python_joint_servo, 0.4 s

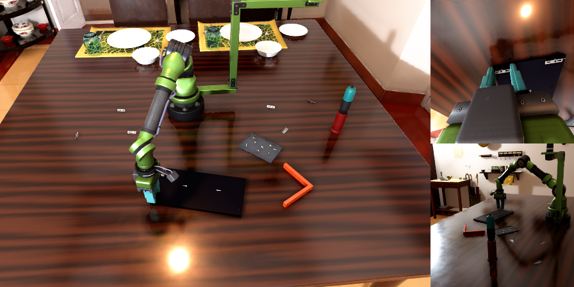R joints -3 48 -25 82 5 64 60, 488 -115 30, 0 0 -100, -97 26 0, 35. Camera 1111 41 865, -71 6 -70, 9 100 0
arm.servo_j([-0.050, 0.834, -0.435, 1.439, 0.089, 1.123, 1.040])
arm.gripper.move(0.035)

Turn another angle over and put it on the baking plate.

arm.servo_j([-0.051, 0.837, -0.432, 1.450, 0.097, 1.107, 1.043])
arm.gripper.move(0.022)
